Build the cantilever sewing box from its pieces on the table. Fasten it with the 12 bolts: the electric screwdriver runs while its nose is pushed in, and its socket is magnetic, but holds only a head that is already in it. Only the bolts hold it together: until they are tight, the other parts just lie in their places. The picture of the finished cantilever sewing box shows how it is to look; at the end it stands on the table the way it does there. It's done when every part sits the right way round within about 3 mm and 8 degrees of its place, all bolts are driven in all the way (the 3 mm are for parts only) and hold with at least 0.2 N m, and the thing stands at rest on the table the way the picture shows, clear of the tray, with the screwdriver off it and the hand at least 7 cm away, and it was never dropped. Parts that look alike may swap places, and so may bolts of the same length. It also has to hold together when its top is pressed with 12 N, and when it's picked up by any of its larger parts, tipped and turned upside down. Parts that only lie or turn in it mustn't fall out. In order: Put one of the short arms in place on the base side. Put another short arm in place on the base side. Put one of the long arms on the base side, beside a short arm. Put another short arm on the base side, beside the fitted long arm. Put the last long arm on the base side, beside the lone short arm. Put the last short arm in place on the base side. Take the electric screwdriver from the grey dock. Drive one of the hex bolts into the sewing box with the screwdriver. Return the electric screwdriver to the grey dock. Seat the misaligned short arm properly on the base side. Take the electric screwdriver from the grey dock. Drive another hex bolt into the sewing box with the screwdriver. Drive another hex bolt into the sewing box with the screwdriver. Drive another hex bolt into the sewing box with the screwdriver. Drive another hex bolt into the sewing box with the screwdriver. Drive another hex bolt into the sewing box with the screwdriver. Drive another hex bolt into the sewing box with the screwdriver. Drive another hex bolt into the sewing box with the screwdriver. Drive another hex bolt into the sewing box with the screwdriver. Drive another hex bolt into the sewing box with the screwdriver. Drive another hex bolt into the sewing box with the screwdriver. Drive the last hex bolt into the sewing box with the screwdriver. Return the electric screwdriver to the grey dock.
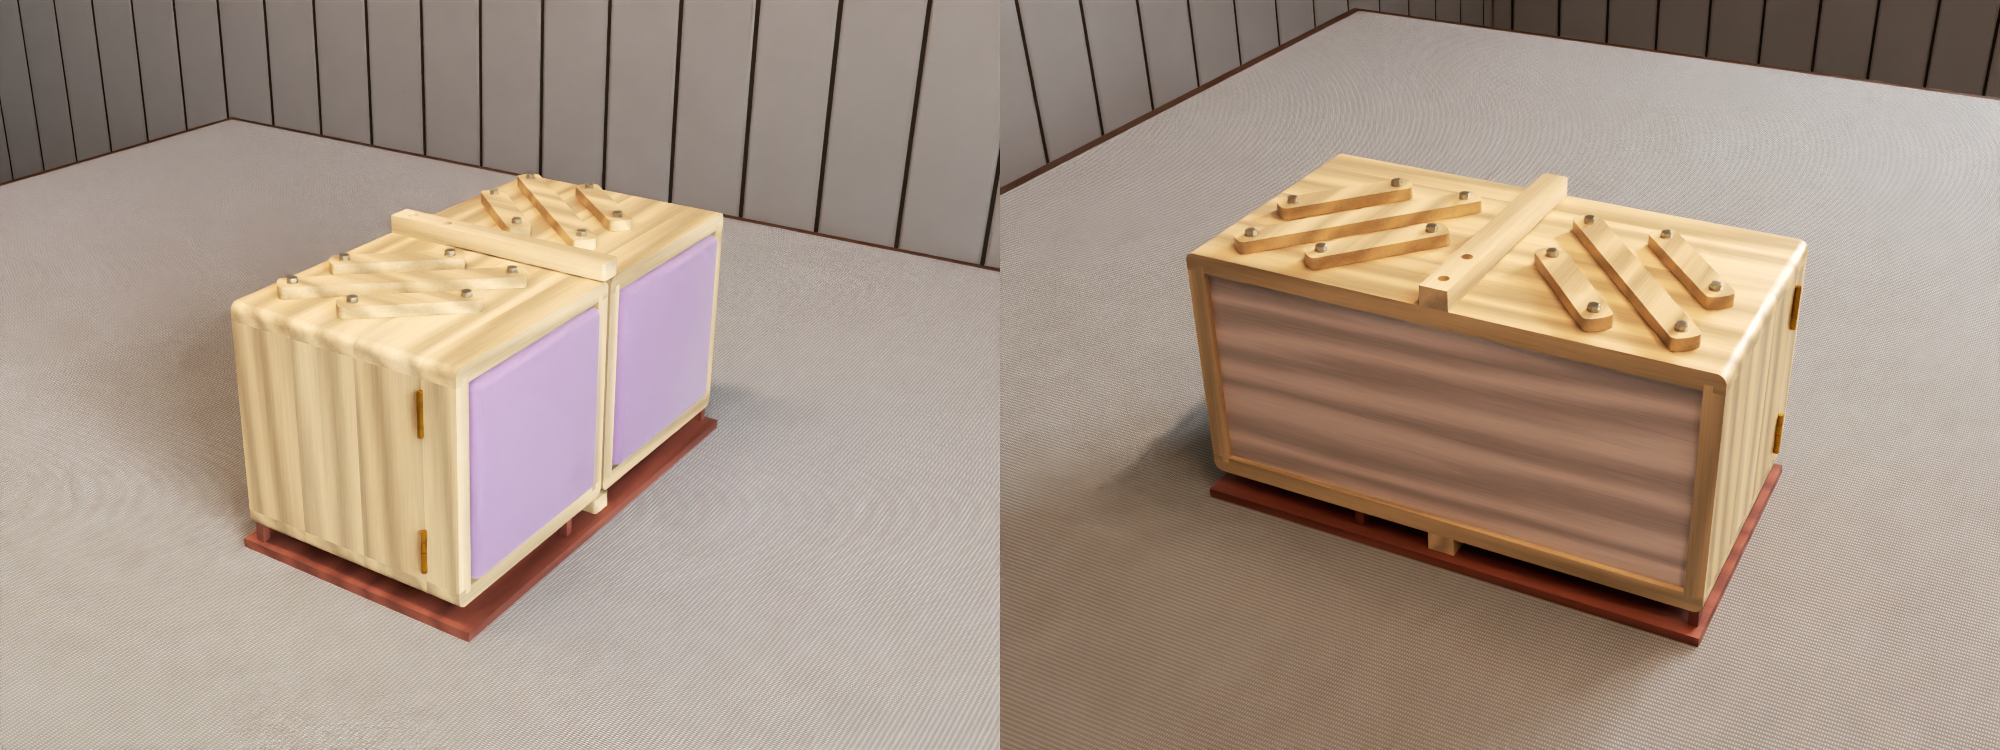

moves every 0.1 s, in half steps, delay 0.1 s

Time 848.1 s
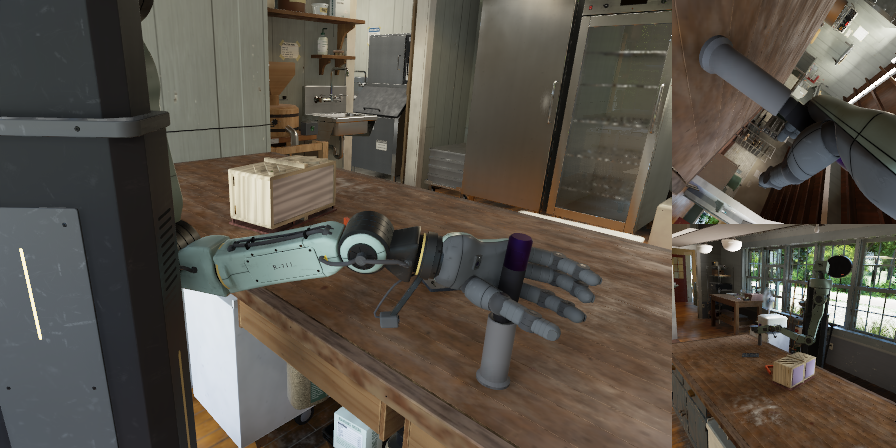C519 R573569372566510425574509566038t530519651i527567642m506587642r484599645e433573418

Rt505530481i500502469m500490466r502481448
Rt502513489i500502490m500499485
Rt499509491i500502494m500500492r500500493
Rt499508493i500502493m501501492r500501495
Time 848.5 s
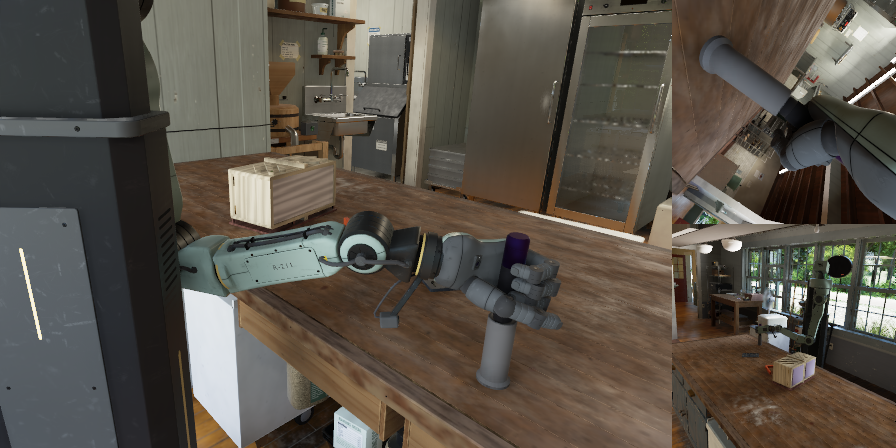C519 R573569372566510425574509566000t542569630i527549583m507548583r487542578e433573418

Rt501503497r500501495
R499496497t502502499i500503493m501500494r500502494
R499492497t501503498i500503492m500501494r500502494
R498482499t500504497i500504492r500503494
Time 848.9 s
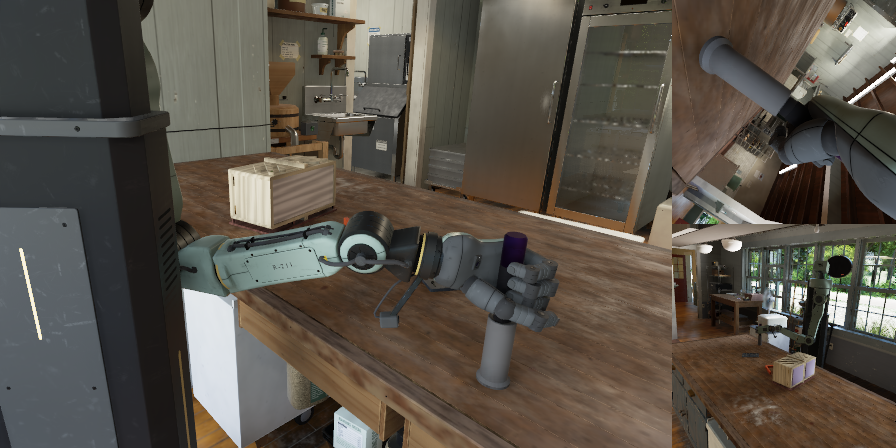C519 R573569372566510425574509566000t543573625i527548581m507547580r487542575e433573418

R498468499r500504494
R500452500500498500500i501505492
R500436500i501506492m500503495r500505495
R500426500r500506495
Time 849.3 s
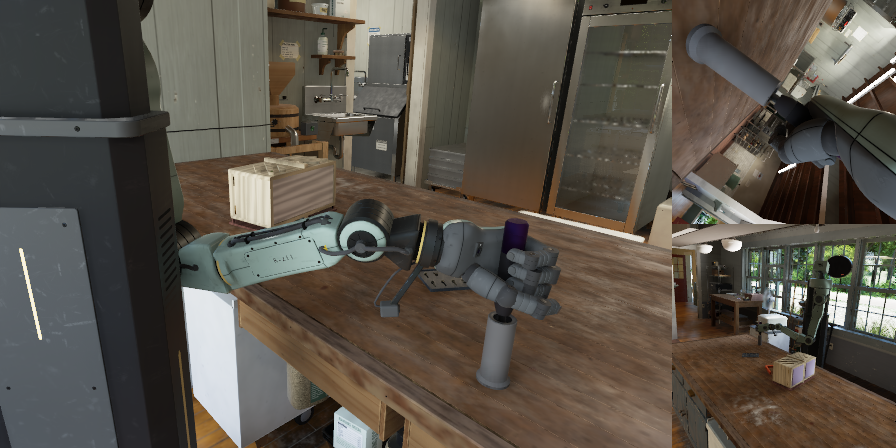C519 R573563372566509425574509567000t544574624i527548579m507546579r487542573e434573418

R503424499i501507492
R503426499m501504495r499507494
R501432498
R500446500i501508492r499508494
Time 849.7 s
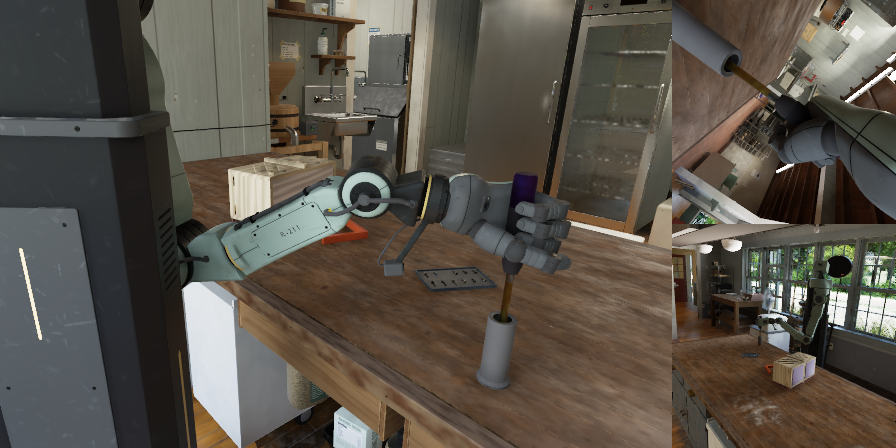C519 R573546372566509426574509567000t544574624i527548579m507547579r487542573e440572416

R499462502i501508491m500504494
R499478502t500503498r499509494
R500492500502500501500i501508491m500505494
hold
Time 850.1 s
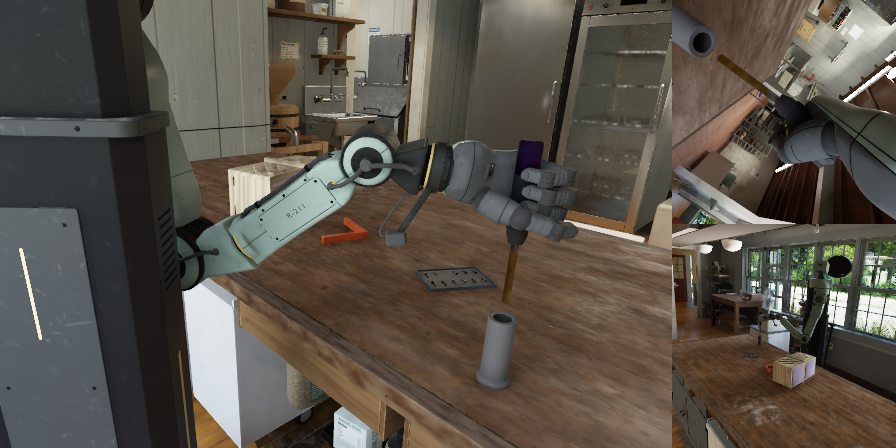C519 R573538372566509426574509567000t544575624i527548579m507547579r487543573e444570415

R498498499m500505493r500508493
Rt499503498m500505493
hold
Rm500506493
hold
Rm501506492
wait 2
Rm500507492
Ri501508490
Rm500507491
hold
Rr499508492
hold
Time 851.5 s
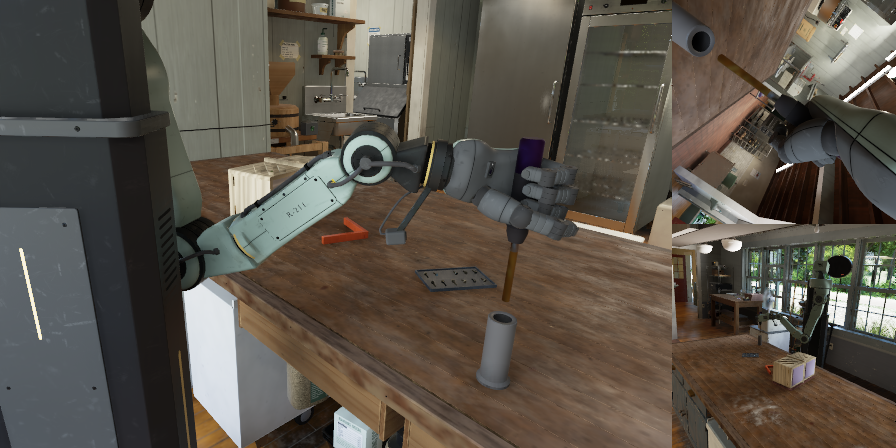C519 R573538372566509426574509567000t544575624i527549579m507548579r487543573e444570415

hold
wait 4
Ri502507490r499508493
hold
hold
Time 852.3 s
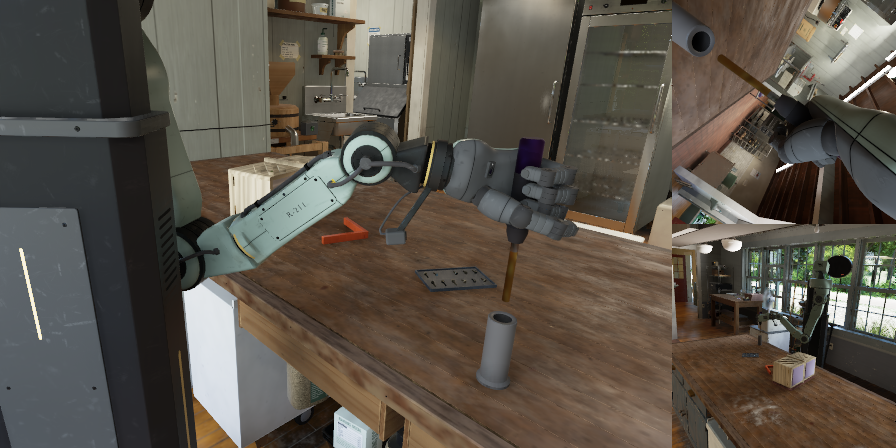C519 R573538372566509426574509567000t544575624i527548579m507548578r487543573e444570415

hold
Ri501508490
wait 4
Rr499509494
hold
Ri501508490
hold
R501498503503500502500
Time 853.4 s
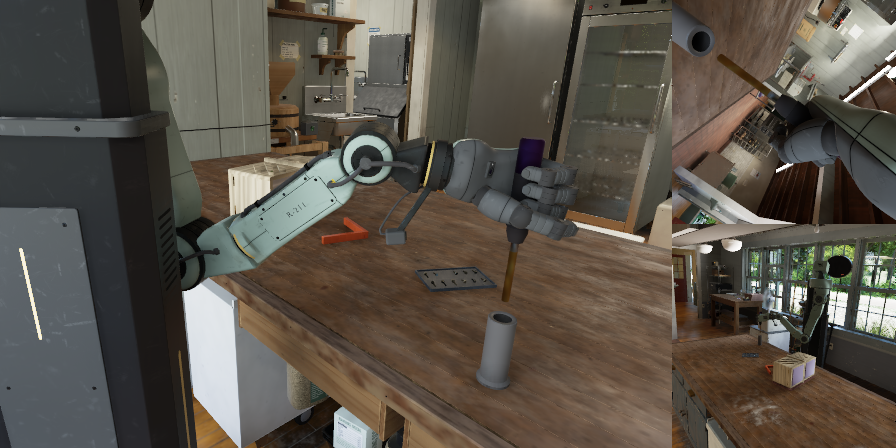C519 R573538372566509426574509567000t544575624i527548579m507548579r487543573e444570415

R507494511510500504500
R515490521517500506500
R521500530525500509500
R526514538532502513500r500508493
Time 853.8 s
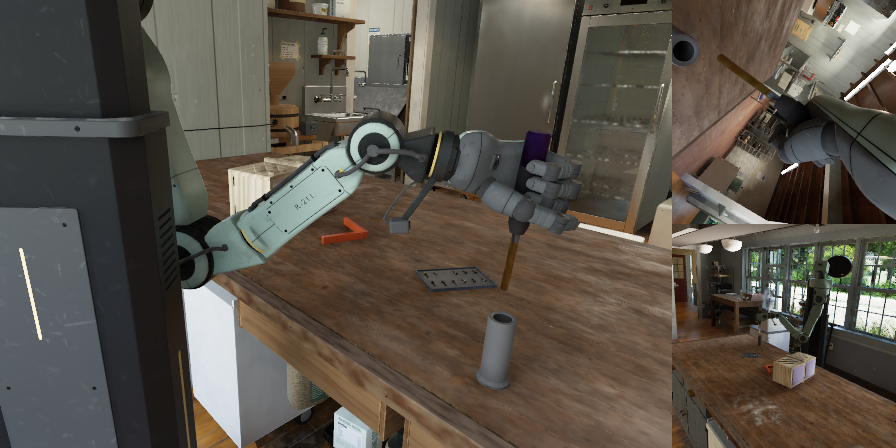C519 R576537375566518427574505567000t544575624i527548579m507548579r487543573e447569414

R526530545534502514500
R525540546534502514500
R521548549534504514500
R522550551534506514500
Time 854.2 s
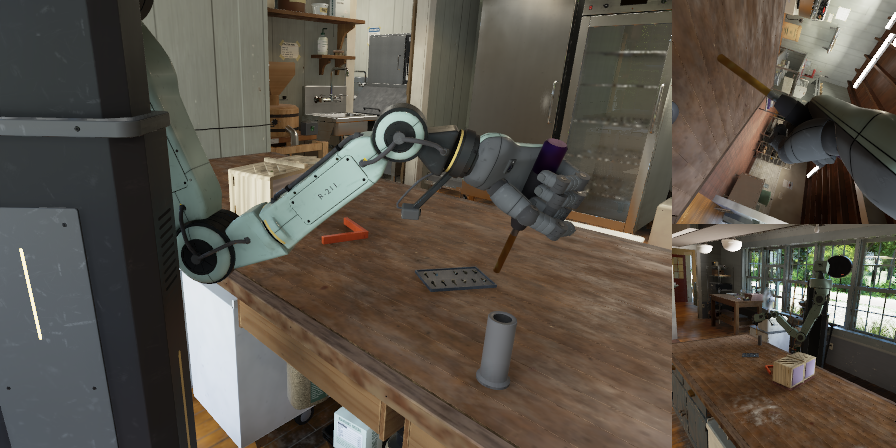C519 R581546385561542433575496566000t544575624i527548579m507548578r487543573e454567415

R518558554533506516500
R514562556533508516500
R512564560533510516500r499508493
R511566566531510515500
